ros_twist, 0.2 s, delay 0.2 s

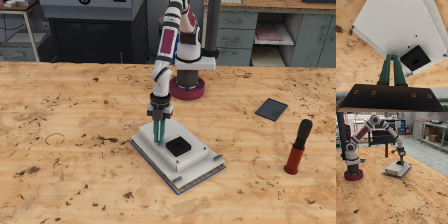R 456 -106 87, 15 -4 -99, 20 98 0, 8. Camera 1276 -46 815, -80 -3 -60, -4 100 0

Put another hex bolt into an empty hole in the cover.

twist: {linear: {x: 0.000, y: 0.000, z: -0.003}, angular: {x: 0.00, y: 0.00, z: 0.00}}
gripper: {position: 0.005}
